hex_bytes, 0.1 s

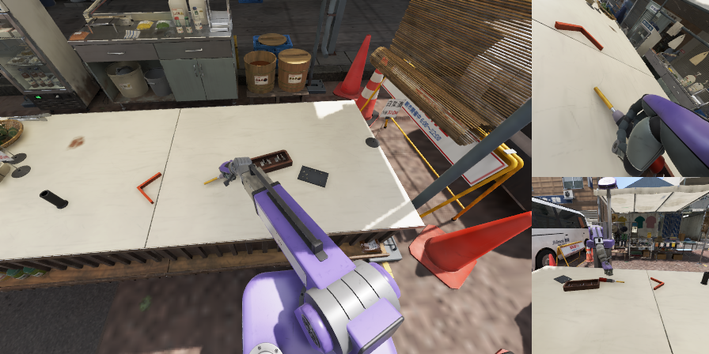R -186 844 604, 0 100 7, -75 -4 66, 0, tips 18 43 103, 20 54 102, 7 33 75, -8 29 67, -17 31 59. Base. Head -5 54. Camera 1653, 0 81 59, 100 0 0

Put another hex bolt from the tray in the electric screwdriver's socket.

8E78A38278047E8917FFF800800800800800800800800800800800800800800800800800800800800
